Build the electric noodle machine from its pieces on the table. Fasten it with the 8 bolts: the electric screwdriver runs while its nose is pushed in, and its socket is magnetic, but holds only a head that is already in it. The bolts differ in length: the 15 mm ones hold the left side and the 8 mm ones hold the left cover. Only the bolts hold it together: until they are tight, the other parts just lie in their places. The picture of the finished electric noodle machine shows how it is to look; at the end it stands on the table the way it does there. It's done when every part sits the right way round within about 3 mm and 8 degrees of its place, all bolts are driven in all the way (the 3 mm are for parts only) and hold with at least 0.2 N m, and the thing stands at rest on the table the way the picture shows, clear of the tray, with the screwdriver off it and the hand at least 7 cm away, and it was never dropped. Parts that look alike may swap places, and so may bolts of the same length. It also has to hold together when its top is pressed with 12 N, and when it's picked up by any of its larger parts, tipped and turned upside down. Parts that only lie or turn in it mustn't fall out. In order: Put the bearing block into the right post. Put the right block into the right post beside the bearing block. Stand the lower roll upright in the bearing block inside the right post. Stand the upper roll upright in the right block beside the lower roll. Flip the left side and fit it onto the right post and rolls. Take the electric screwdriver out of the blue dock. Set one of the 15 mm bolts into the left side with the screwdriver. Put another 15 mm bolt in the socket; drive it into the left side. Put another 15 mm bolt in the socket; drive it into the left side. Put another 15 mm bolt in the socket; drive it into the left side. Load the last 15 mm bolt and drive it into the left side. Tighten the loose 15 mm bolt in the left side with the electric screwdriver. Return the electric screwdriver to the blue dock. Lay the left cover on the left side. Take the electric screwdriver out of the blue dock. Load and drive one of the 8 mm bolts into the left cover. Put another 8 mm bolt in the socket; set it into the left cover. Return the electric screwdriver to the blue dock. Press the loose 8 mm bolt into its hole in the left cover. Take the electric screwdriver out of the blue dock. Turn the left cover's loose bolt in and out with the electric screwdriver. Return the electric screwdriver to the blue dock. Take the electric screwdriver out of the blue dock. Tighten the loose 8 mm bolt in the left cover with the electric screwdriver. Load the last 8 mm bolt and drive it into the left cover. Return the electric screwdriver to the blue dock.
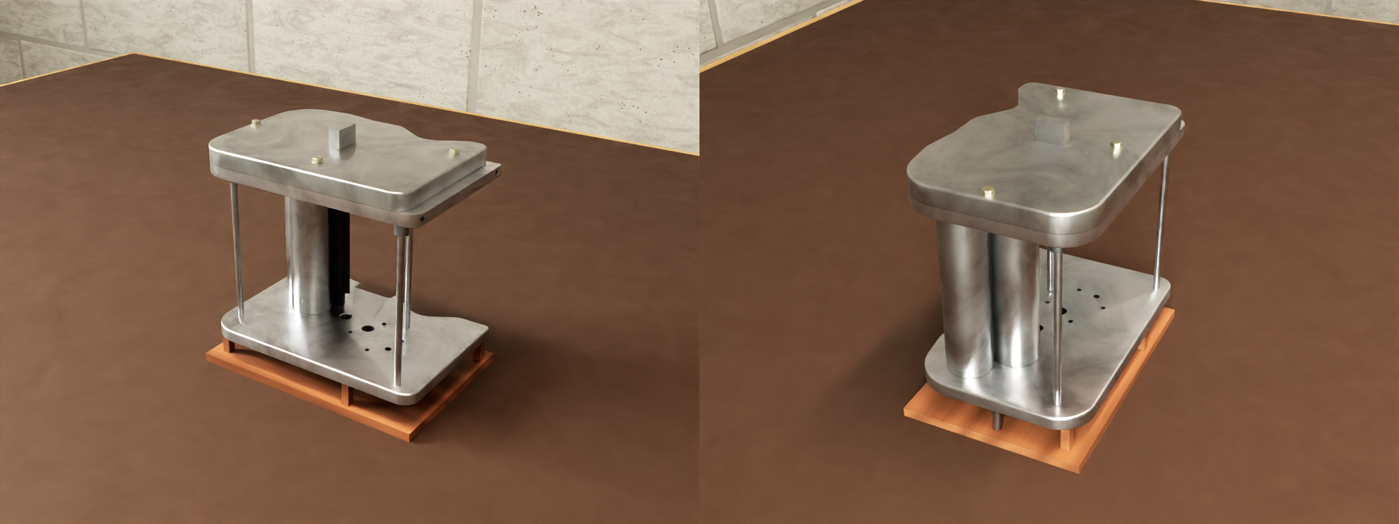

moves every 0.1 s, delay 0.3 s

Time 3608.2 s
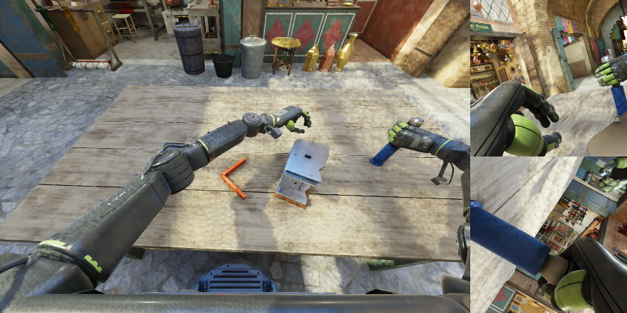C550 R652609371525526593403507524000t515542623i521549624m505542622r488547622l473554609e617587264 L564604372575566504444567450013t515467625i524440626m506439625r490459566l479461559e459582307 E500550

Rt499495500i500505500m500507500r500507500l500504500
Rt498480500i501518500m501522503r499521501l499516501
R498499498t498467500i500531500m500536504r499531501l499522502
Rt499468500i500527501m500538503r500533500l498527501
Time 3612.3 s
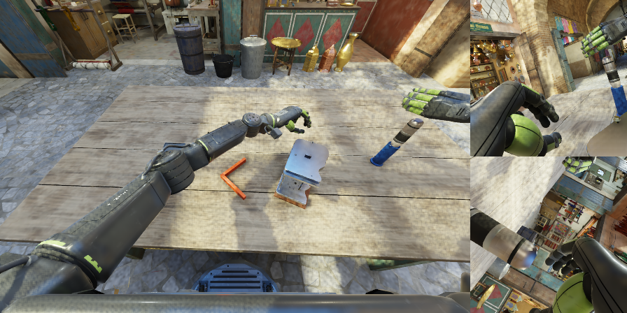C550 R652579371525527593403506524064t515508624i521587625m504587625r488587622l473589609e623575262 L564604372575566504444567450013t515467625i524440626m506439625r490459566l479461559e459582307 E500550

R497504496498500502500
R498502497
hold
hold
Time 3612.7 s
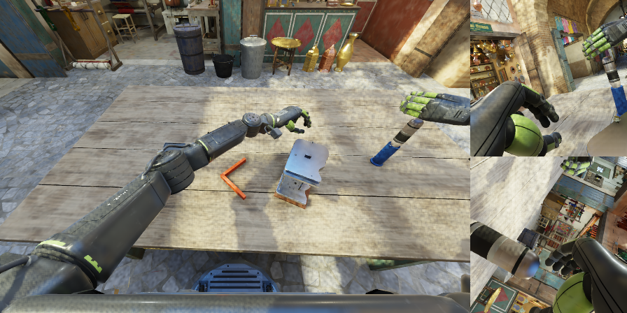C550 R651582370524532592403503525063t515508624i521586625m504586625r488587622l473589609e623576260 L564604372575566504444567450013t515467625i524440626m506439625r490459566l479461559e459582307 E500550

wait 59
R499501499
R499505499
R499511498
R499516498
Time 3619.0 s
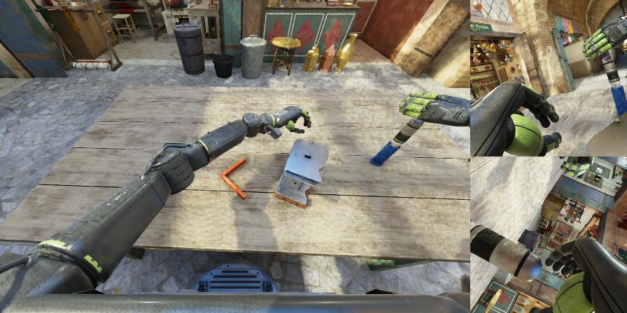C550 R651583369524533591403503524063t515508624i521586625m504586625r488587622l473589609e623576260 L564604372575566504444567450013t515467625i524440626m506439625r490459566l479461559e459582307 E500550

R500522498499501500500
R500525498
R500524498
R499520498
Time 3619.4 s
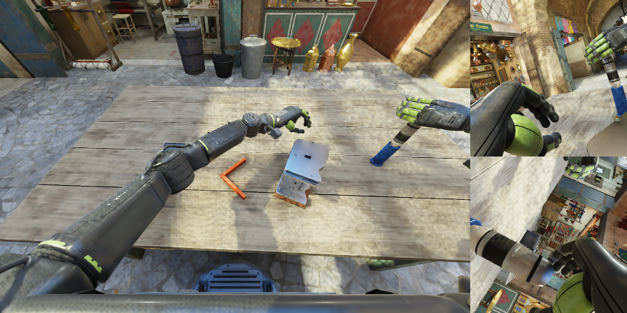C550 R651588369524533591403503524063t515508624i521586625m504586625r488587622l473589609e622578260 L564604372575566504444567450013t515467625i524440626m506439625r490459566l479461559e459582307 E500550

R498517498
R498514498
R498512499
R498512500
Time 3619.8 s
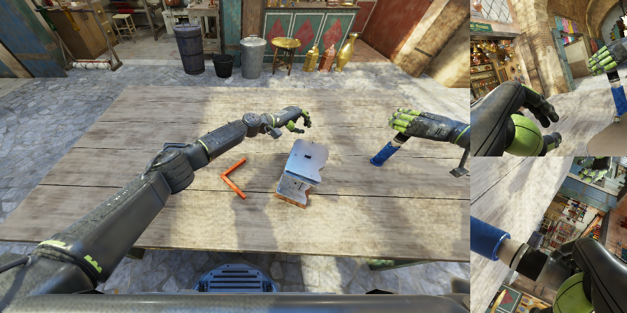C550 R651598369524534591403503525063t515508624i521586625m504586625r488587622l473589609e621582260 L564604372575566504444567450013t515467625i524440626m506439625r490459566l479461559e459582307 E500550

R499512500
R499510500e498500504
R498507499
R499502498
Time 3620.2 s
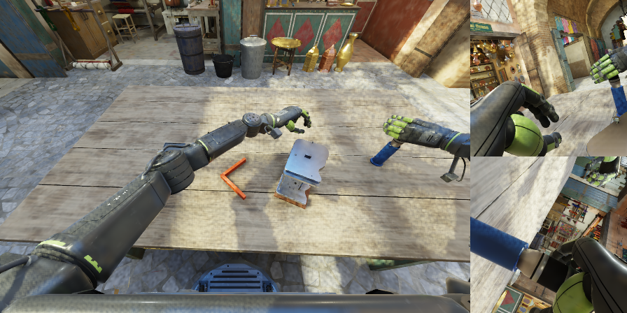C550 R651605369524534591403503525063t515508624i521586625m504586625r488587622l473589609e619585261 L564604372575566504444567450013t515467625i524440626m506439625r490459566l479461559e459582307 E500550

R499500499
hold
hold
Rt500504500i500496500m500496500r500497500l500497500
